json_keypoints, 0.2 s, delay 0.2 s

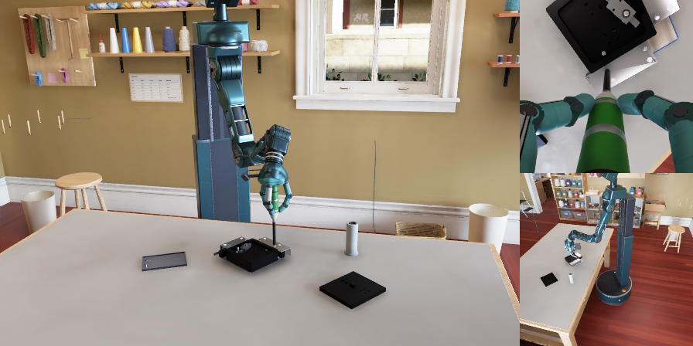R 519 54 942, 2 0 -100, -82 57 -2, 24, tips 0 -21 151, 18 10 151, -17 10 151. Base. Camera 1959 -369 1548, -92 24 -30, 26 96 -3
{"arm": {"points": [517.1, 53.8, 1062.0, 537.7, 41.1, 942.4, 501.2, 66.5, 941.7], "thumb": [0.0, -21.2, 151.1], "index": [17.6, 10.1, 150.9], "middle": [-17.4, 10.1, 150.9]}, "base": [0.0, 0.0, 0.000]}

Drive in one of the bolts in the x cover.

{"arm": {"points": [516.7, 54.0, 1052.4, 531.1, 45.5, 932.6, 506.8, 62.5, 932.1], "thumb": [0.0, 2.9, 138.0], "index": [-3.4, -9.9, 133.9], "middle": [4.5, -11.9, 132.9]}}
